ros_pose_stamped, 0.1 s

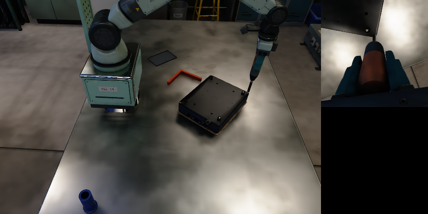R 605 9 226, -1 1 -100, 26 96 1, 37. Camera 266 -872 831, -5 70 -71, 100 7 -1
pose: {position: {x: 0.6054, y: 0.0091, z: 0.2258}, orientation: {x: -0.133, y: -0.991, z: -0.004, w: 0.003}}
gripper: {position: 0.0369}

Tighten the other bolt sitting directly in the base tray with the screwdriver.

pose: {position: {x: 0.6057, y: 0.0091, z: 0.2251}, orientation: {x: -0.133, y: -0.991, z: -0.004, w: 0.003}}
gripper: {position: 0.0000}
